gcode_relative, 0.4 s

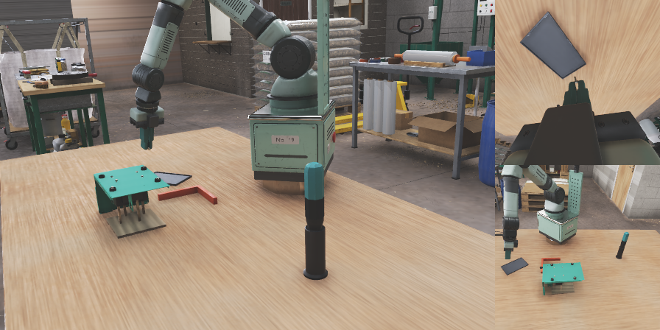R 473 42 125, 21 -11 -97, 55 83 3, 5. Camera -294 1335 479, 30 -91 -29, -95 -30 -5

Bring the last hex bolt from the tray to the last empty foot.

G91 G1 X10.5 Y6.6 Z19.8 A0.4 B-1.2 C-16.4 S5.5
